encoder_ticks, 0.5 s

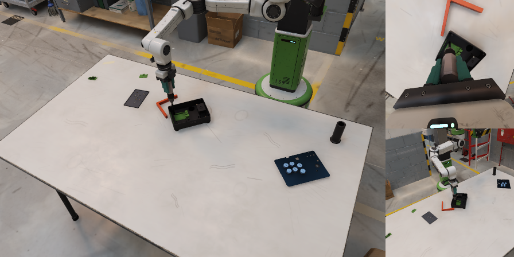R joints 82 93 -105 77 -82 76 88, 738 -368 964, 0 3 -100, -100 9 0, 33. Torso joints 456. Base. Camera 1645 388 1897, -56 -40 -73, -50 86 -9
2985,3101,850,2919,1113,2910,3047,33,456,0,0,2048

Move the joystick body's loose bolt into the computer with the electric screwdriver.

2984,3097,848,2915,1112,2908,3044,0,456,0,0,2048
